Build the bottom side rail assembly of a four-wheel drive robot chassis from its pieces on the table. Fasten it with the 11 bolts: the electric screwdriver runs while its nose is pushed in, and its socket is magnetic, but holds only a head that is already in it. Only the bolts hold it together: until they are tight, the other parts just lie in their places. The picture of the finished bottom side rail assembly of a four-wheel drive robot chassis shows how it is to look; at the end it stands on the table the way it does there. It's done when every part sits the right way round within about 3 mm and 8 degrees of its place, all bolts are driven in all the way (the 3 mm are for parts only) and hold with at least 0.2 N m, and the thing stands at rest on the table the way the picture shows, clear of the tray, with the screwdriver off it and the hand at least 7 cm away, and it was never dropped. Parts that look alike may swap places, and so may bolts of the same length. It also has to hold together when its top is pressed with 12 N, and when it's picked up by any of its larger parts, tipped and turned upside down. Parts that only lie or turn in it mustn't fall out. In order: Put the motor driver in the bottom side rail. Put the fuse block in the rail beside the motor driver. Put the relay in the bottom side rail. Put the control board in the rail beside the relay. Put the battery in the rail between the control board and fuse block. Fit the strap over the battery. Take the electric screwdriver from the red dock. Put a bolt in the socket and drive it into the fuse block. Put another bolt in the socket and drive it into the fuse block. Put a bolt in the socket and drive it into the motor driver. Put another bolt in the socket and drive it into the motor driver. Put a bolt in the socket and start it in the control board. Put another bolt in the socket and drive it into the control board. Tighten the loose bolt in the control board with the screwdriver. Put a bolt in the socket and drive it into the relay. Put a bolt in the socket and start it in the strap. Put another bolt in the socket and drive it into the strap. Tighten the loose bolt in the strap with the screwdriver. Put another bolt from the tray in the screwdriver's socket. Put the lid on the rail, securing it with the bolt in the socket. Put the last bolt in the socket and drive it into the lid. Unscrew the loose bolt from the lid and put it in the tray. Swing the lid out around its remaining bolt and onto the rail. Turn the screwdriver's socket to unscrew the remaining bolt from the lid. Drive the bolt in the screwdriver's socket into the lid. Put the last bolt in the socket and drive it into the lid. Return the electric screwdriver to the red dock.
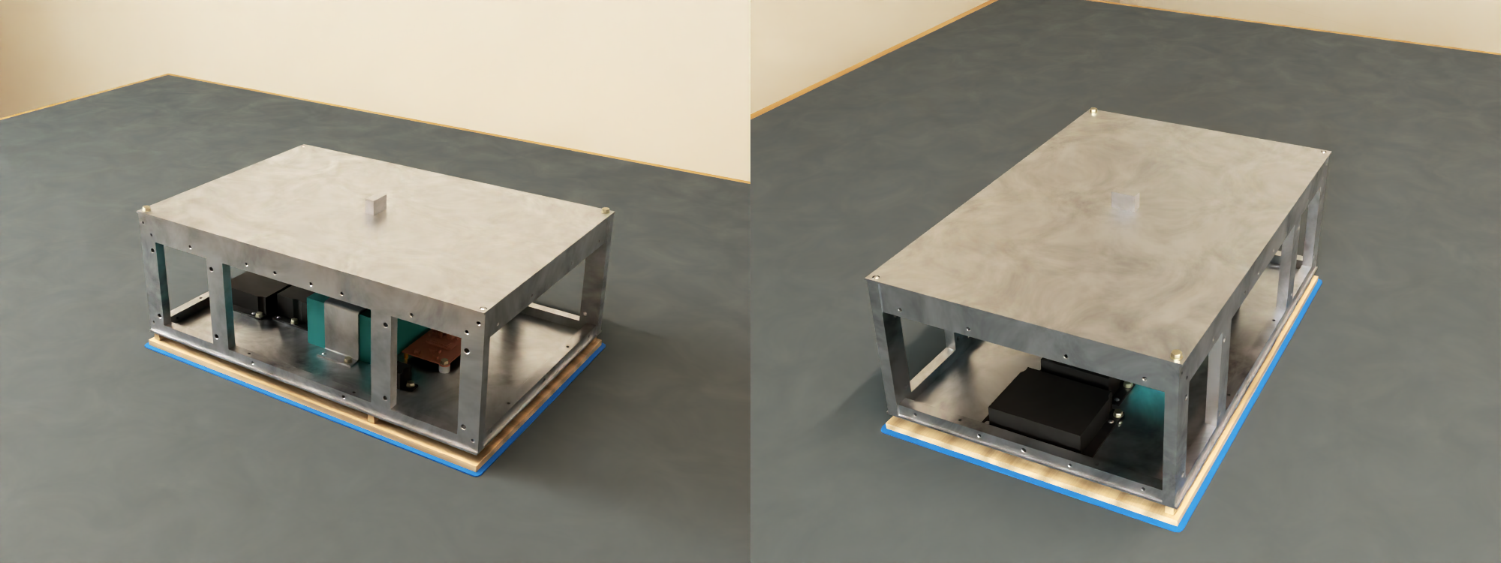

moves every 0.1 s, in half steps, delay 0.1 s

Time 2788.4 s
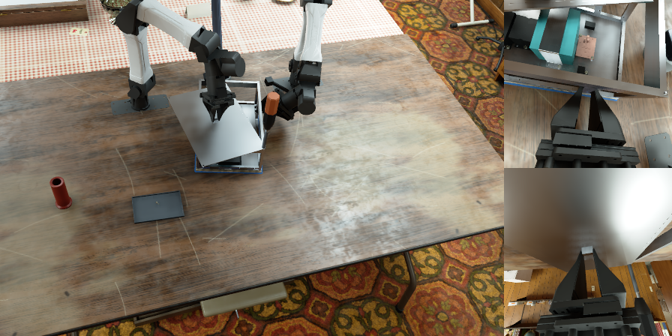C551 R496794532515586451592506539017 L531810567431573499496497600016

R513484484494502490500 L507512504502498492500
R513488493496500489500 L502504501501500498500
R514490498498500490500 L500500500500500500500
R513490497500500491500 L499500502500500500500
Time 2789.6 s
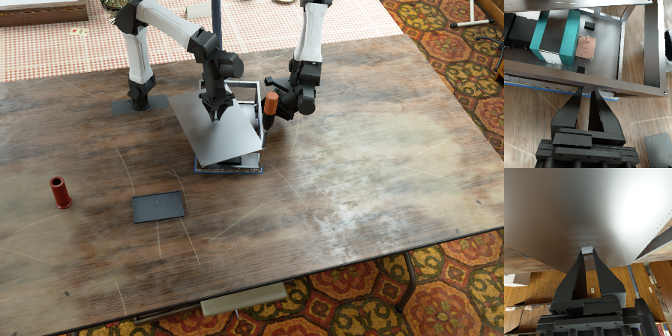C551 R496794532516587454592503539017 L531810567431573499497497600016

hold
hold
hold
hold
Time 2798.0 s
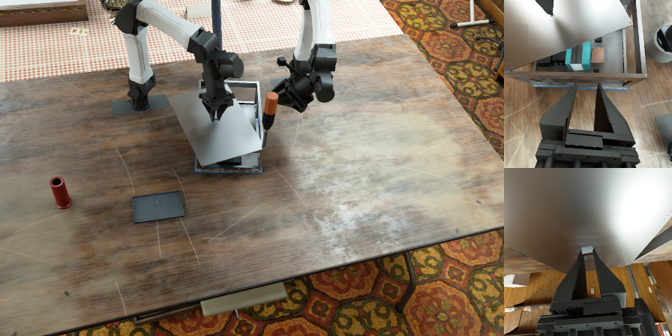C551 R496794532517587454592503540017 L539790561431571487506524597034

L501458480462516496500
L498464481462516496500
L498470481461516494500
L497474483461516494500
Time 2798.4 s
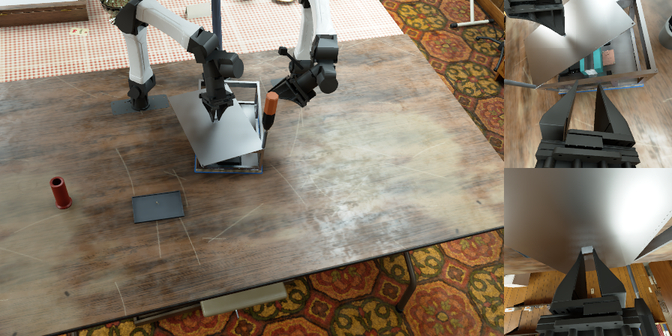C551 R496794532517587454592503540017 L540783558431568476516547587034

L496476482461516494500
L495478484462516495500
L496480485461516494500
L496484485461516494500
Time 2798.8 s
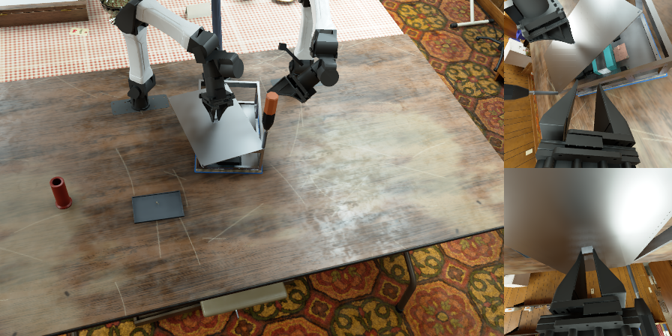C551 R496794532517587454592503540017 L539779555431564467527566570034

L496486485462516492500
L496486487462516492500
L495488488462516492500
L495488488462516492503
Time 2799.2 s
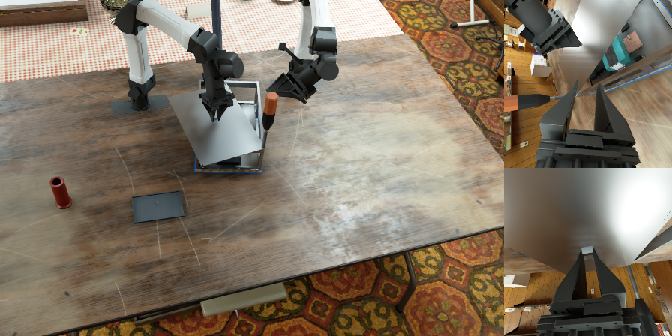C551 R496794532517587454592503540017 L539777553430559459536578552034

L496490487461514489500
L497490487461514489497
L497492487461514489500
L498494486463514488500
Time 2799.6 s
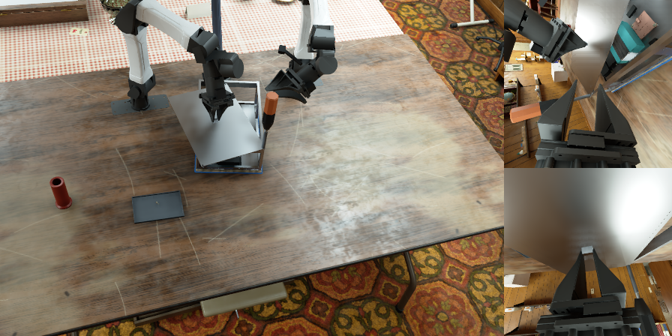C551 R496794532517587454592503540017 L538776551429551451546586523034

L496494485463514488500
L496494485462514487500
L496496487462514487500
L494496486462514487497
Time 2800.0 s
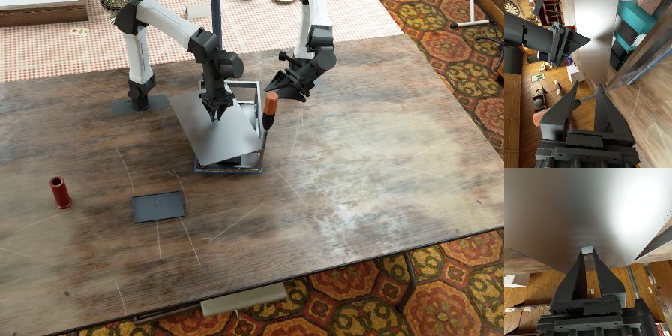C551 R496794532517587454592503540017 L538776548428544446553585498034

L495496484462514487496
L496496482462514487500
L496498482462514486500
L496500482462512486500
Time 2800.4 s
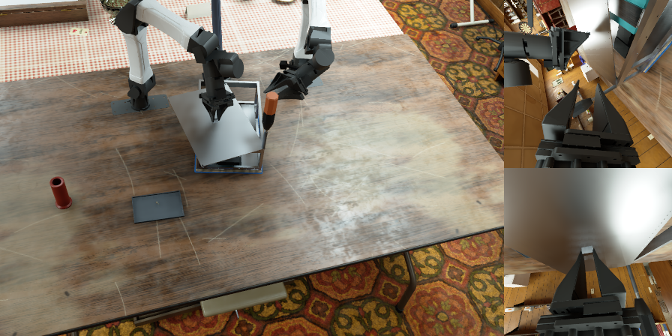C551 R496794532517587454592503540017 L538776544427536442559576473030

L496502482462512486500
L498504481462512486500
L500504478463512484500
L499504475463510484500
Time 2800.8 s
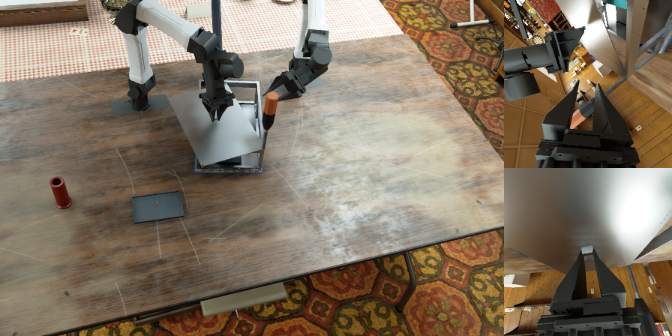C551 R496794532517587454592503540017 L537777541425529441562561451030

L500506473464510482500
L502508470464510482500
L505508464463510479500
L503510459464510478500
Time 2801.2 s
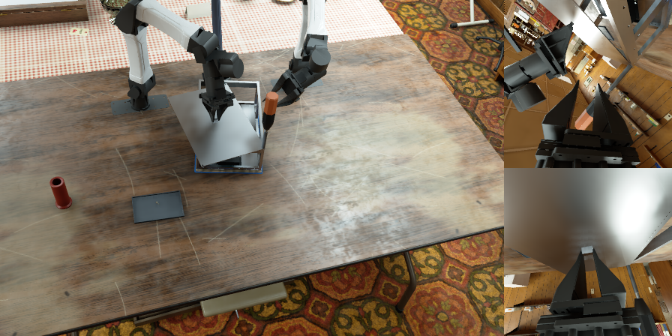C551 R496794532517587454592503540017 L538778536424524440564543436030

L506514449467510477500
L508516439471510477500
L513520435475510478500
L516522432480508481500
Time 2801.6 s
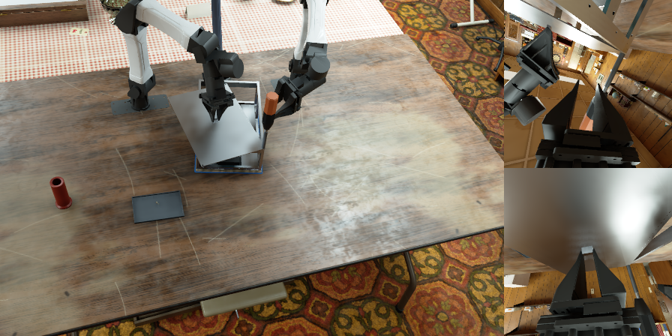C551 R496794532517587454592503540017 L539781527423521440563518425030

L515522443488506485500
L510518458492504489500
L505512476
hold
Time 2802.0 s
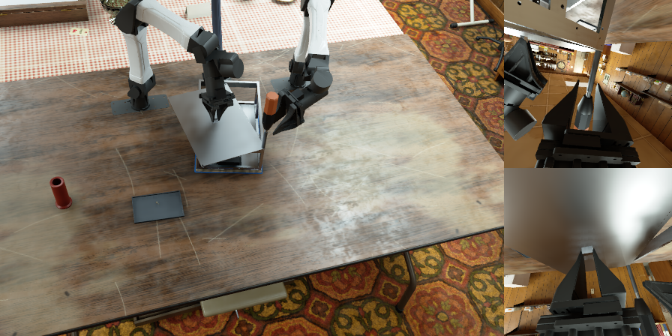C551 R496794532517587454592503540017 L542785514422523442560501420030

hold
hold
hold
hold
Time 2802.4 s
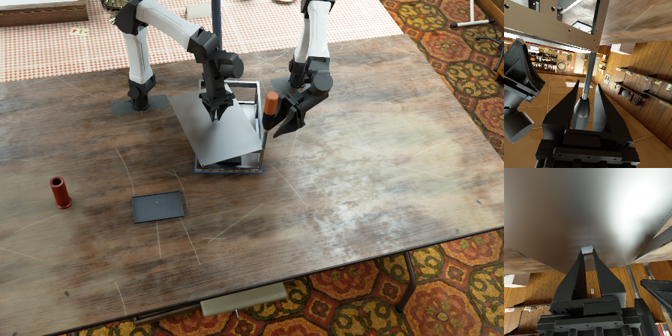C551 R496794532517587454592503540017 L542786513422523442560500420030

hold
hold
hold
hold
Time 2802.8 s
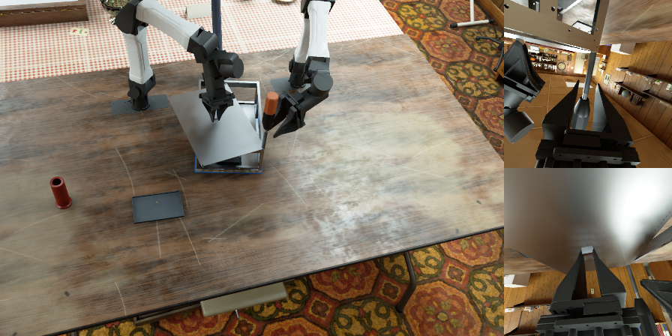C551 R496794532517587454592503540017 L542786513422523442560500420030

hold
hold
hold
hold
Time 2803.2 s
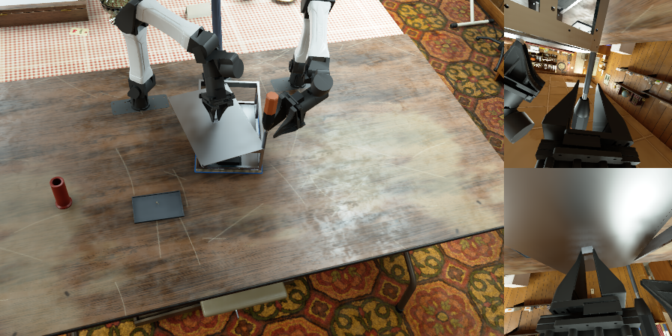C551 R496794532517587454592503540017 L542786513422523442560500420030

hold
hold
L497502496
L494502495
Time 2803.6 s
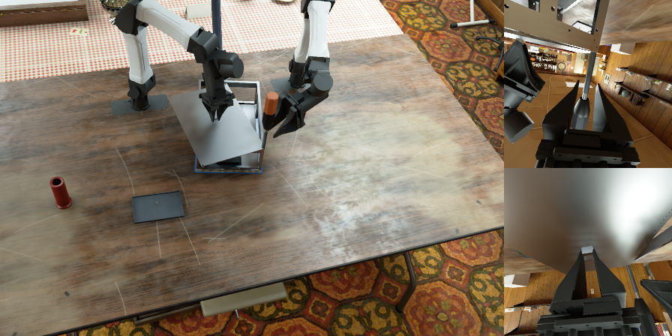C551 R496794532517587454592503540017 L542786513422523442560500420030

L490504493
L488504492
L487504491
L488502489
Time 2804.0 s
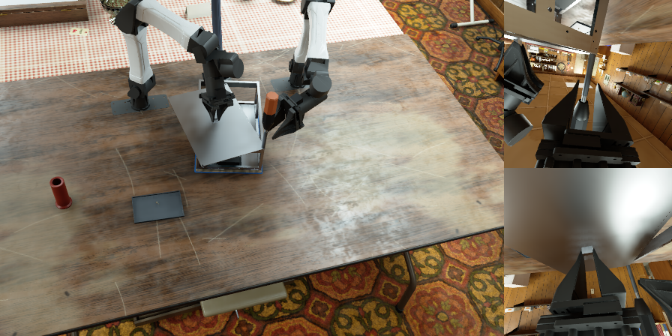C551 R496794532517587454592503540017 L541787512422524442560501420030

L488504489
L488504489
L488504489
L488502489
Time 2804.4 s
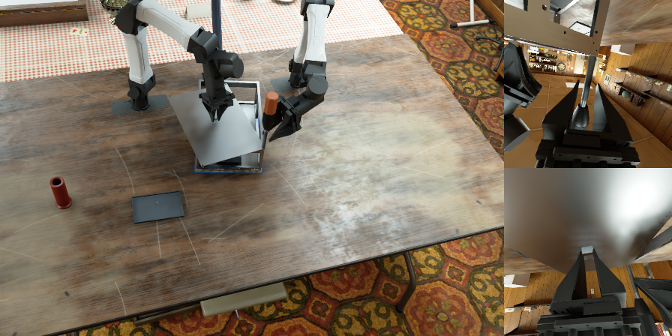C551 R496794532517587454592503540017 L539788510422524442560500420030

L490502493
hold
hold
L501498498498500499497
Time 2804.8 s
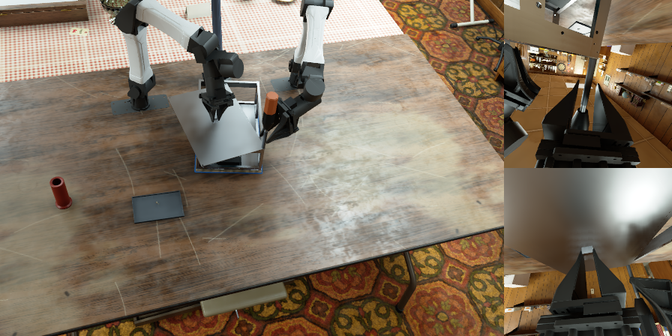C551 R496794532517587454592503540017 L537788509422524442560500420030

L501500498500500500496
hold
L500500500500500500497
hold
